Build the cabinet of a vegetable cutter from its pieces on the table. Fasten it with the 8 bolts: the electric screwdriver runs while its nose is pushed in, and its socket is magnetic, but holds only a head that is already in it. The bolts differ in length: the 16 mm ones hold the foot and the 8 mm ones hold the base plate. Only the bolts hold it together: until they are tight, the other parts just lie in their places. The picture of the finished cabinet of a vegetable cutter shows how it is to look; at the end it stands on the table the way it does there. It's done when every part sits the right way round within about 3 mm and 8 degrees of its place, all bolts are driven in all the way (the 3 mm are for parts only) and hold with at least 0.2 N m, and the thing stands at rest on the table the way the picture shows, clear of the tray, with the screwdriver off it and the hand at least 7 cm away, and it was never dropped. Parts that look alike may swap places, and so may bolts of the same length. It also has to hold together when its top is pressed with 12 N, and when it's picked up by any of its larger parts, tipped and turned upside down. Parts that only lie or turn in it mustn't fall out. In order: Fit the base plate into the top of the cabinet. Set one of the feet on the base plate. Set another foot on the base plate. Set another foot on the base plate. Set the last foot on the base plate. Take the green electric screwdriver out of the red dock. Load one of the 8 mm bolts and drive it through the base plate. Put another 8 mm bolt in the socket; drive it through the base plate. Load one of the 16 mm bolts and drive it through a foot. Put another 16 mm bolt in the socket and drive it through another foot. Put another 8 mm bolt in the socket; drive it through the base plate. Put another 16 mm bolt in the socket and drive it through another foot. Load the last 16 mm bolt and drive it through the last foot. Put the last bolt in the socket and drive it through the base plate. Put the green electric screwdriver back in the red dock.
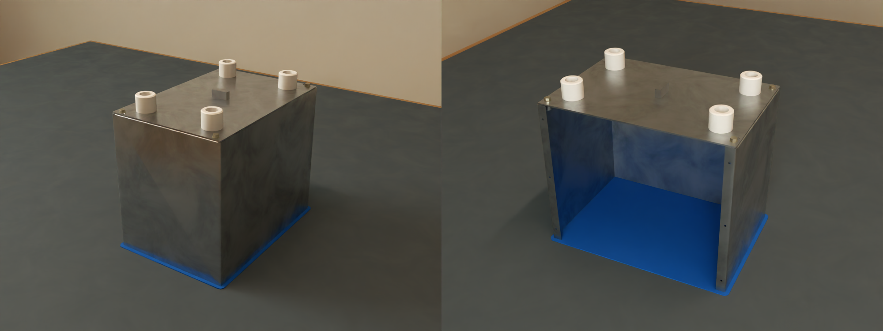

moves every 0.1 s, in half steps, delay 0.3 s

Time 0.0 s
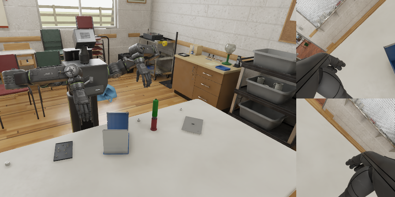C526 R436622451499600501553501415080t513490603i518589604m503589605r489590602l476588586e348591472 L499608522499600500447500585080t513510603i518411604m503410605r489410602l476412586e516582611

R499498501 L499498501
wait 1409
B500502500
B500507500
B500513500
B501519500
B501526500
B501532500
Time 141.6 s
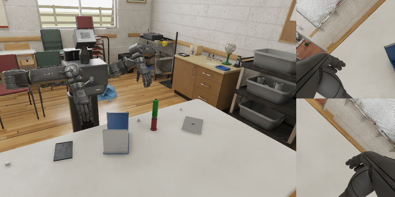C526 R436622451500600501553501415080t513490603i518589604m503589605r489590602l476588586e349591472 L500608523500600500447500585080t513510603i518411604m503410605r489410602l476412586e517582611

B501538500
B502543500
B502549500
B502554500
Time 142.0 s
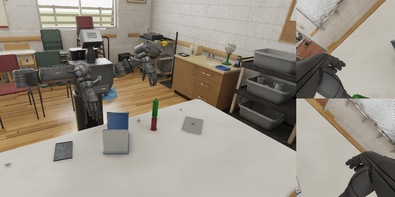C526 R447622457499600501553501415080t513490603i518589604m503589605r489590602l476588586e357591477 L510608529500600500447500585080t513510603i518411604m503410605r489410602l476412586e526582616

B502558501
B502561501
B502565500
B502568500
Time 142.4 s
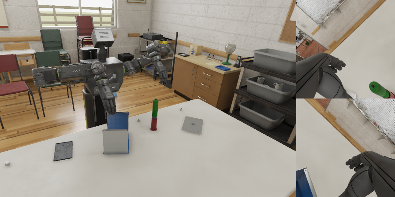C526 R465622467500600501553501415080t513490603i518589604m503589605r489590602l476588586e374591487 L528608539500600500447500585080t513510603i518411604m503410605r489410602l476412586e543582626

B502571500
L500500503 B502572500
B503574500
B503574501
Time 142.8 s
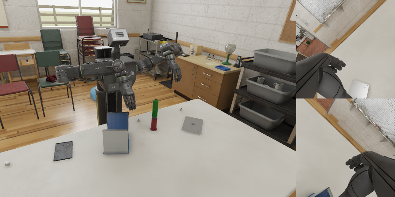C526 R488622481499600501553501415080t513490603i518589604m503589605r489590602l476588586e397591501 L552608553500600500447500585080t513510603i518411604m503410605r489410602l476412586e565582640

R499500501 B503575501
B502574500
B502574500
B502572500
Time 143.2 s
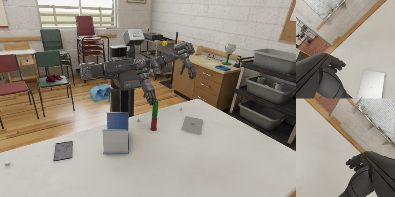C526 R515622497499600501553501415080t513490603i518589604m503589605r489590602l476588586e424591516 L578609568499600500447500585080t513510603i518411604m503410605r489410602l476412586e592582655

B503570500
B503567500
B502564500
B502560500
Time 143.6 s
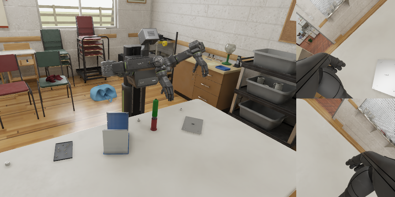C526 R541622512499600501553501415080t513490603i518589604m503589605r489590602l476588586e450591531 L605609584499600500447500585080t513510603i518411604m503410605r489410602l476412586e618582670

B502556500
B502551501
B501547501
B501541500
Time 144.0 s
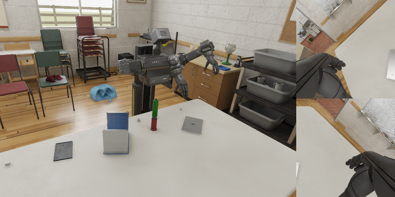C526 R564622525499600501553501415080t513490603i518589604m503589605r489590602l476588586e473591544 L627609597499600500447500585080t513510603i518411604m503410605r489410602l476412586e641582684

B501536500
B501530500
B501524500
B501517500
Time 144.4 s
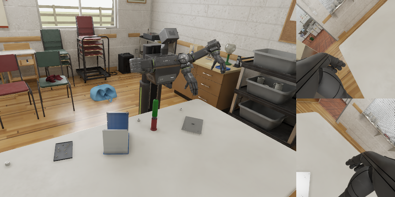C526 R580622535499600501553501415080t513490603i518589604m503589605r489590602l476588586e491591554 L644609607499600500447500585080t513510603i518411604m503410605r489410602l476412586e658582694

B500511500
hold
hold
hold
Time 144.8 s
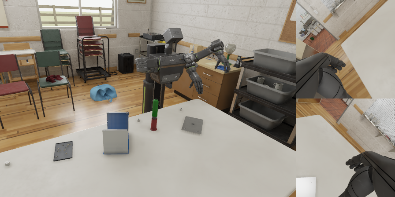C526 R588622539499600501553501415080t513490603i518589604m503589605r489590602l476588586e500591560 L651609611499600500447500585080t513510603i518411604m503410605r489410602l476412586e667582699

hold
hold
hold
hold
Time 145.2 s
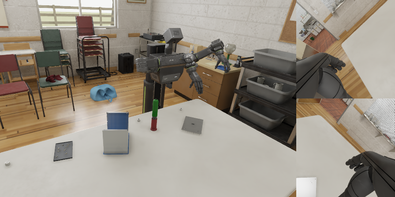C526 R588622539499600501553501415080t513490603i518589604m503589605r489590602l476588586e501591560 L651608611500600500447500585080t513510603i518411604m503410605r489410602l476412586e668582700

hold
hold
hold
hold
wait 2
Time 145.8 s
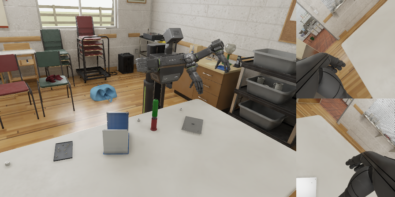C526 R588622540499600501553501415080t513490603i518589604m503589605r489590602l476588586e501591560 L652609611499600500447500585080t513510603i518411604m503410605r489410602l476412586e668582700

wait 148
Ri499500500m500496500r500499500
Ri498500500m500476497r500485501l500495502
Ri496500500m501455480r501459492l503472506
Ri496500500m502455466r502447467l506450491
Rm501472462r502462457l506452467
Rr501484466l502473462
Rl501494475
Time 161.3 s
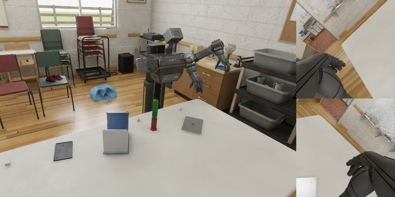C526 R588622540499600501553501415069t513490603i515589604m504554595r490561600l478571591e501591560 L652609611499600500447500585080t513510603i518411604m503410605r489410602l476412586e668582700

Rm500499497r500499494l501501490
Rr500500498l500501497
Rr500500498l500501497
Rr500500498l500500498
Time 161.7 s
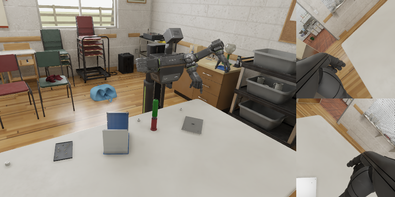C526 R588622540499600501553501415060t513489603i513588604m505537563r491533560l482532554e501591560 L652609611499600500447500585080t513510603i518411604m503410605r489410602l476412586e668582700

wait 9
Rt500503501i500497501
R500498506t500508501i500492499
R504498510500498500500t500510498i500488493e504488504
R511500517500492500500t500511493i500488489e507480507
R519506524500486500500t500511488i500490488e507476507
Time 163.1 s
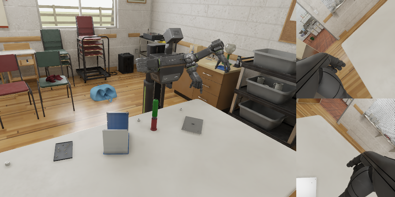C526 R588622540499600501553501415058t513491604i513586605m505536563r491533556l482533550e501591560 L652609611499600500447500585080t513510603i518411604m503410605r489410602l476412586e668582700

R520512525500474500500t500510488i500490492e501480507
R517518522500464500500t501512492i501490496e497488506
R513522515500456500500t501511496i501491499
R509522511501452499500t501510499i502489500
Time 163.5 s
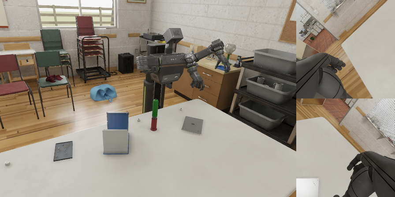C526 R590622542499600501556501417037t513504598i513571595m505536563r491533556l482533550e501589561 L652609611499600500447500585080t513510603i518411604m503410605r489410602l476412586e668582700

R506524508501450499500t501510500i501495500
R503524508501450499500i500495500
R503526508499450499500e489526492
R503528508499450499500t499496499i500496499m500500499r500501499
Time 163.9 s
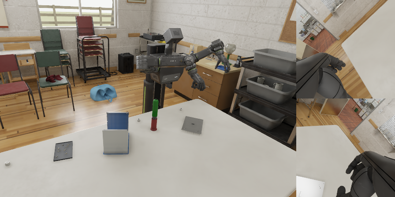C526 R593626545499600501575501434016t514518590i515557592m505536563r491533556l482533550e500588561 L652609611499600500447500585080t513510603i518411604m503410605r489410602l476412586e668582700

R504530507500448500500t500504497i502489495m500500498r500500498l500500498
R504532507501448499500t501513494i503483491m500500497r500500497l501500498
R506534506501448499500t502517492i504484490
R504538507501450499500t500497502i498509504m500501502r500500501l500500502
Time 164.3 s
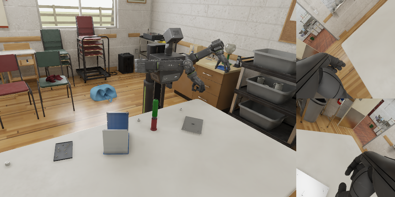C526 R594631546499600500591501459010t514522590i515553591m505536562r491534556l482533550e498593560 L652609611499600500447500585080t513510603i518411604m503410605r489410602l476412586e668582700

R504540507500450500500t499494503i498513507l500500502
R504542507500450500500i498511506m500500502
R504544507500448500500t500497502
R504548507500448500500e520536491
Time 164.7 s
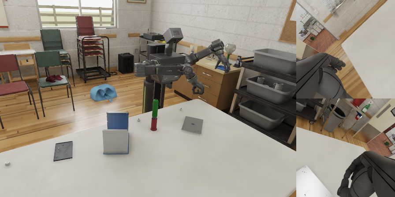C526 R595637547499600500599501487000t515530588i516546588m505536561r492533554l482533549e498599558 L652609611499600500447500585080t513510603i518411604m503410605r489410602l476412586e668582700

R504550507500448500500
R501554507500450500500
R501556507501450499500
R503558506501450499500
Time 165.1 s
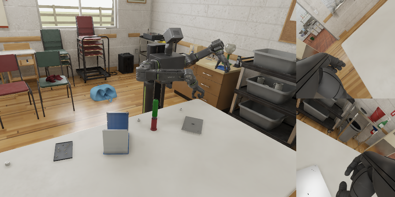C526 R596644548499600500599501517007t515525590i515553592m505536562r491533555l482533550e501605557 L652609611500600500447500585080t513510603i518411604m503410605r489410602l476412586e668582700

R504560507500448500500e538534495
R504562507499448499500 Le500504497
R501566507499448499500e542530500
R500570506500450500500 Le497508497
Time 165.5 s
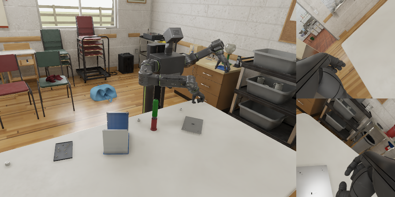C526 R597654548499600500590501544007t515525590i515553592m505536562r491533555l482533550e505612556 L652609611500600500447500585080t513510603i518411604m503410605r489410602l476412586e668581700

R500570506500450500500e548532502
R500576506500450500500e552530504
R500576506500450500500e557516505
R499578501499450499500e562510508
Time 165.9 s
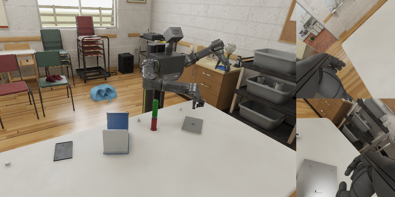C526 R597663549499600500575500566007t515525590i515553592m505536562r491533555l482533550e512617555 L652608611500600500447500585080t513510603i518411604m503410605r489410602l476412586e669581700

R500576500499452499500e565508511 Le500500497
R499574499499458499500
R500568500499468501500
R499556501499480501500
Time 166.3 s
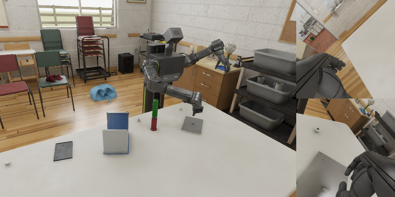C526 R597676550499600500553500585007t515525591i515553592m505536562r491533555l482533550e520622556 L652609611500600500447500585080t513510603i518411604m503410605r489410602l476412586e668582700

R497542503e523518508
R496526501499496499500
hold
hold
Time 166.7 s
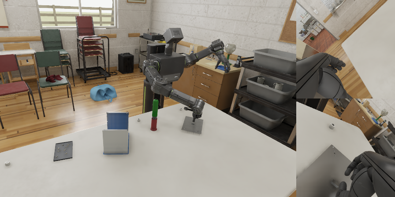C526 R598689549499600500534500594007t515525591i515553592m505536562r491533555l482533550e529625558 L652609611499600500447500585080t513510603i518411604m503410605r489410602l476412586e668582700

hold
hold
hold
hold
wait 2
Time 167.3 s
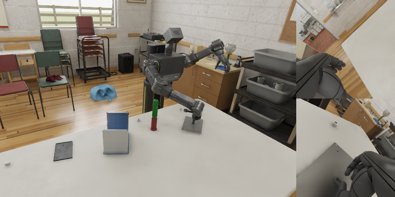C526 R598691549500600500533500594007t515525591i515553592m505536562r491533555l482533550e530626558 L652609611499600500447500585080t513510603i518411604m503410605r489410602l476412586e668582700

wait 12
R499500501
R499504501
R497512503
R497520503
R497524503
R499522504
R497518503
R497514503
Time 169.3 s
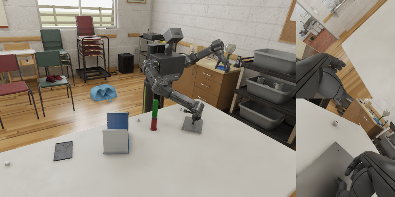C526 R598693550500600500533500594007t515525591i515553592m505536562r491533555l482533550e530627559 L652609611499600500447500585080t513510603i518411604m503410605r489410602l476412586e668582700

R497510500
R499506501
R499504501
hold
